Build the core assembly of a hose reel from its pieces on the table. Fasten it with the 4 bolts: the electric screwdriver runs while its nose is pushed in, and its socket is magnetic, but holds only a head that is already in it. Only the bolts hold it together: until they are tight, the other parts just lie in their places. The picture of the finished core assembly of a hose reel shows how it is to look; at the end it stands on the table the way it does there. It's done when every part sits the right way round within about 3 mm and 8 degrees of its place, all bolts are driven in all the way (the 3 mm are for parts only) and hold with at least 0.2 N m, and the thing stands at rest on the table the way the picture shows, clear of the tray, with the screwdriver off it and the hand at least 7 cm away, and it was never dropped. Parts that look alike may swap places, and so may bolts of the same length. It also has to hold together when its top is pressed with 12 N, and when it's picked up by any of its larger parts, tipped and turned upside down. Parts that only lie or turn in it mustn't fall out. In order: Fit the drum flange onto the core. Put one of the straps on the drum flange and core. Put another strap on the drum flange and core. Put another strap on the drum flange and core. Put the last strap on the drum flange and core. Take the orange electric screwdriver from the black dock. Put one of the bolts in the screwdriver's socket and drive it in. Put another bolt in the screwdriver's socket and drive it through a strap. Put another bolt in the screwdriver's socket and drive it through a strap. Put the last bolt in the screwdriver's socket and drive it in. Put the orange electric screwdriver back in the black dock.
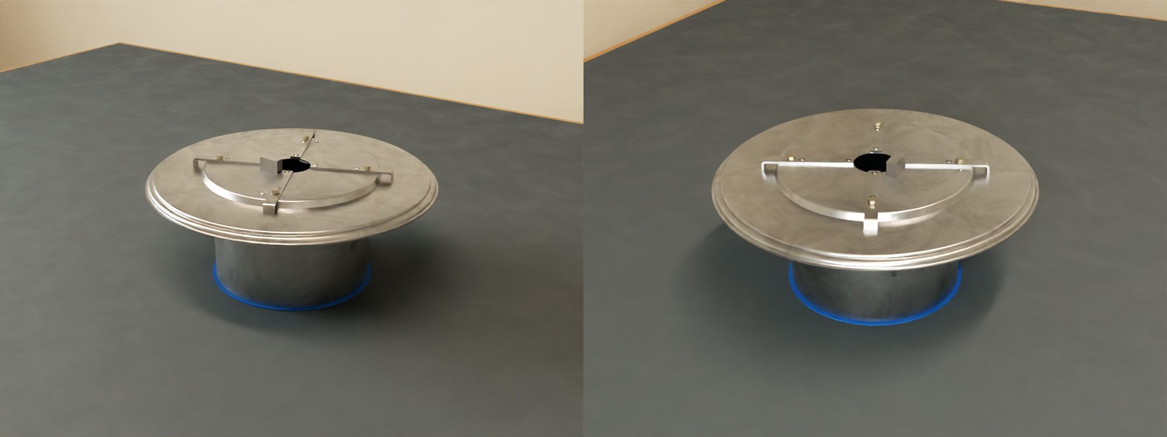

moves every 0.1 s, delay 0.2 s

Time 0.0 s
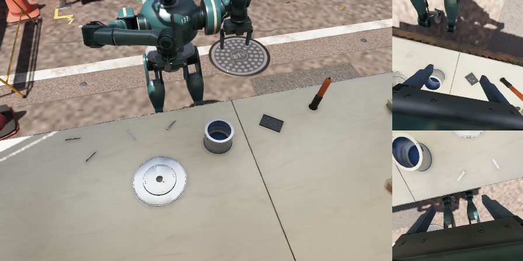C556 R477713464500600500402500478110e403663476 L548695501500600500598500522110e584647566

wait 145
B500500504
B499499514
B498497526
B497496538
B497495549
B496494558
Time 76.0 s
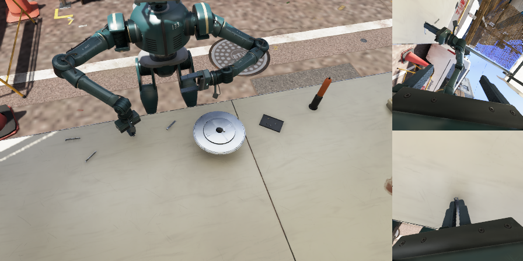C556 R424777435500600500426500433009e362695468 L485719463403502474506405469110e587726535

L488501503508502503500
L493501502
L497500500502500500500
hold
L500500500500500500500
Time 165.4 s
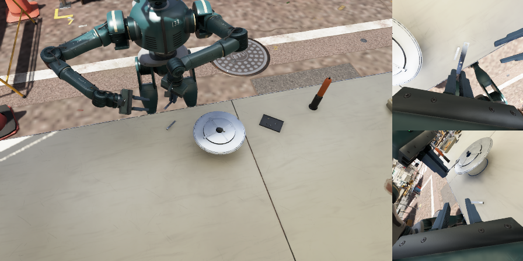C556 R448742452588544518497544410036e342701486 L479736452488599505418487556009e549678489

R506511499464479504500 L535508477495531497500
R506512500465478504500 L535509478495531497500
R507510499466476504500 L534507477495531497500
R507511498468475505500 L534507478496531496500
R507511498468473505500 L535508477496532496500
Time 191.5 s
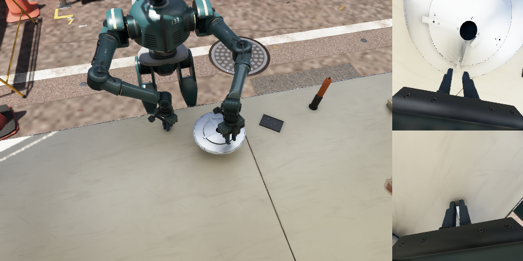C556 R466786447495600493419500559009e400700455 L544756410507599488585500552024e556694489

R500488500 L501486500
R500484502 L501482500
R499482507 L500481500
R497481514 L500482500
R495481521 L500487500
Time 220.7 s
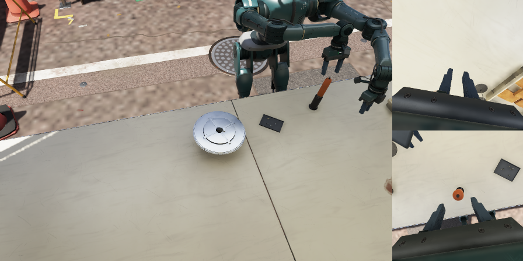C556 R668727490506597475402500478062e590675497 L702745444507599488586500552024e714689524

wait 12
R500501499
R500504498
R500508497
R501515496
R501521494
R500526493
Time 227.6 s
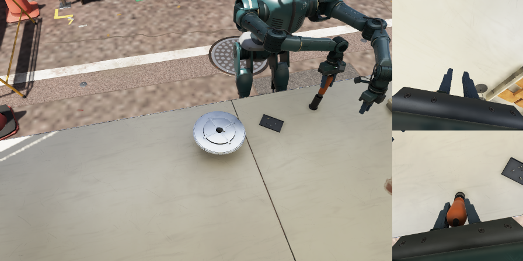C556 R669743484506597475402500478032e590684495 L702745444507599488586500552024e714689524

R500456499
R500460500
R500466501
R500476501
R500486500
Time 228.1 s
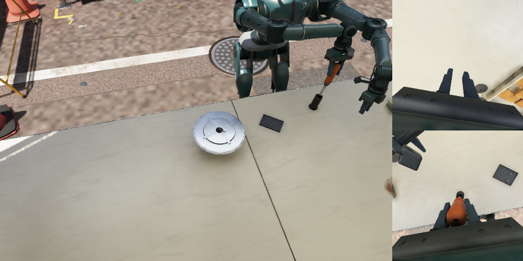C556 R669722484506597475402500478032e590674497 L702745444507599488586500552024e714689524

R500494500
hold
hold
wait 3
B500497500
B500491500
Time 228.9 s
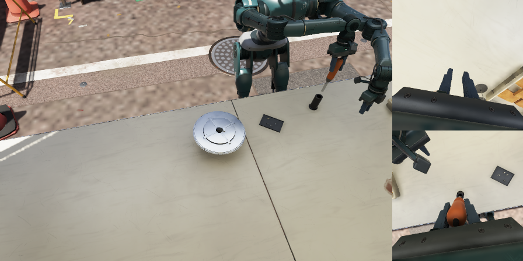C556 R669717484506597475402500478032e590671498 L702745444507599488586500552024e714689524

B500484501
B499478501
B499473501
B499469501
B500467501
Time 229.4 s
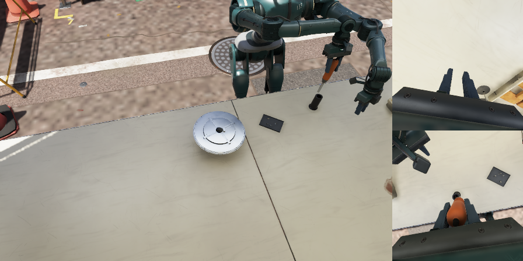C556 R662717483506597475402500478032e585671497 L696745443507599488586500552024e709689523

B500465501
B499465501
R500499501 B499466501
B499469501
B500473501
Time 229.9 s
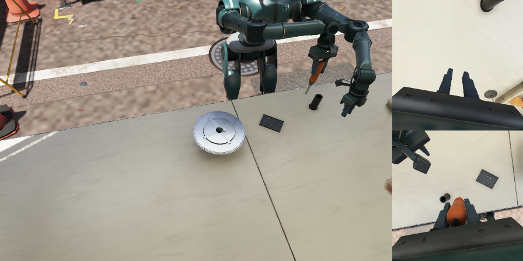C556 R644717479506597475403500478032e568671494 L678745440507599488585500552024e692689520

B500479501
B500485501
B499491501
hold
hold
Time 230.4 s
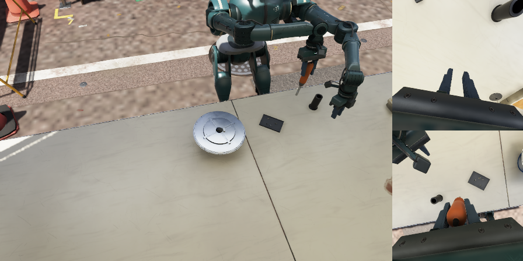C556 R633717477506597475403500477032e555671491 L667745438508599488585500552024e679689518

hold
hold
hold
hold
hold
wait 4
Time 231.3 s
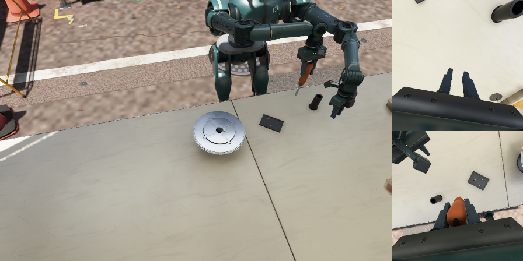C556 R633717477506597475403500477032e555671491 L667745438507599488585500552024e678689518

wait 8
R499499500 L499501501500499500497
R495499500 L494503503500495501500
R488499501 L488506506500489502497
R480499501 L478510509500481503497
R473499501 L469514512500474503497
R466499501 L460518515501467504497
R461499501 L455520517501463505497
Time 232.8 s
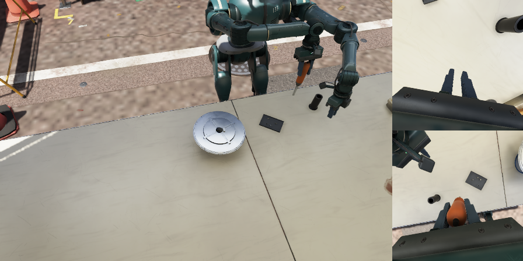C556 R628717477506597475403500477032e550671489 L662747440507599489576502565018e679690518

R460498501 L455520518501462505497
R462498501 L456519518501462505497
R463498501 L456519519501461504497
R463499501 L456520519501461504500
R467498501 L456519518501461503500
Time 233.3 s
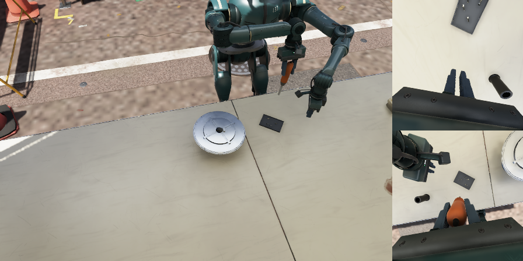C556 R609717478506597475403500477032e531671486 L640757449504600494521505598010e676694516

R472498501 L457519518502462503500
R481499501 L462518516502467503500
R488499500 L469515514502472502500
R495499500 L478510510501479501500
L487506506500487501500
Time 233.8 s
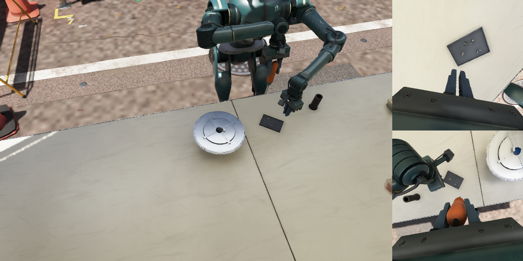C556 R593716478506597475403500477032e515672487 L617767458502600499455502589008e668699512

L494503503500494501500
hold
hold
hold
hold
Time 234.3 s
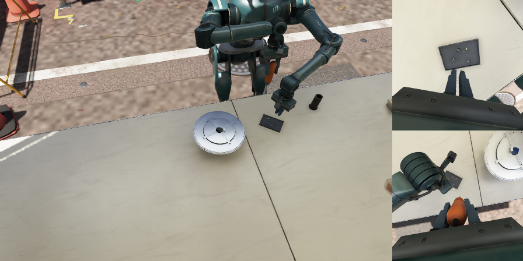C556 R592716478506597475403500477032e514672487 L611770461500600500437500578008e665701511

L500500500
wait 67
L501503498500504500500
L503507495500509500500
L504513493500513500500
L504518491500515500500
L504520492500515500500
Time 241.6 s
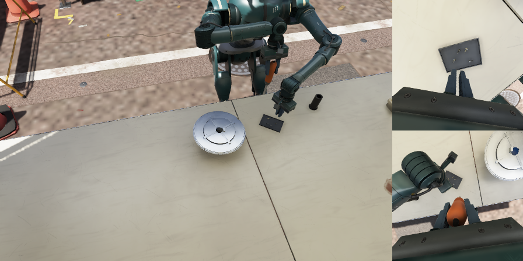C556 R592716478506597475403500477032e514672487 L611772460500600500444500583008e664702511

L504519494500512500500
L503514496500507500500
L501510498
L499505500
hold
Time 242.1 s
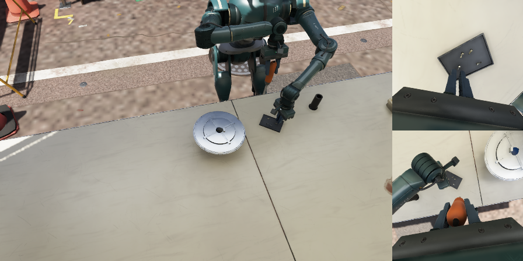C556 R592716478506597475403500477032e514672487 L613781457500600501462499592008e661707511

L500500500
hold
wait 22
L500502500500501500500
L499504500500502500500
L499505501500502500500
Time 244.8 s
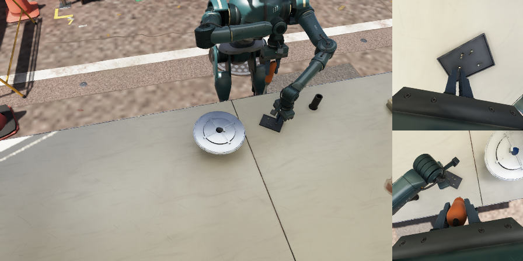C556 R592716478506597475403500477032e514672487 L613782457500600501462499592008e661708511

L500504501500502500500
L500504500500502500500
L500504499
L499504500
L500503500
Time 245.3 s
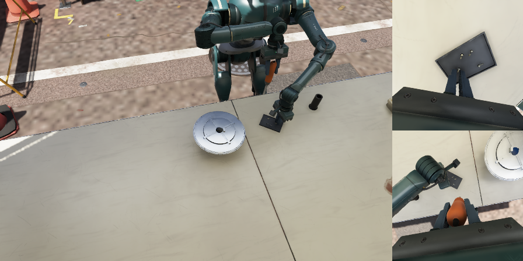C556 R592716478506597475403500477032e514672487 L613785457500600501465499594008e660709511

hold
hold
hold
hold
hold
hold
hold
hold
L501501500
L501502500
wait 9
L501502500500500500492
hold
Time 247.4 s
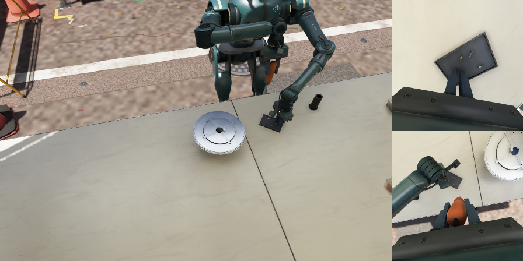C556 R592716478506597475403500477032e514672487 L613786457500600501465499594008e660710511

L500502501
hold
hold
hold
hold
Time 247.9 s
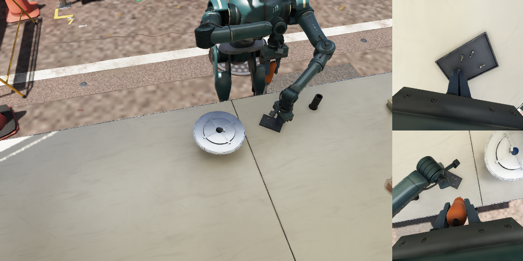C556 R592716478506597475403500477032e514672487 L613786456500600500465500594001e660710511

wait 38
R499499499
R496500497500498500500 L500499501
R491500493500496500500 L499496501
R484500488500493500500 L498491501500500501500
R479500483500490500500 L496486501499500503500
R474502480500488500500 L491483501498501508500
R472503479500487500500 L485481501497502514500
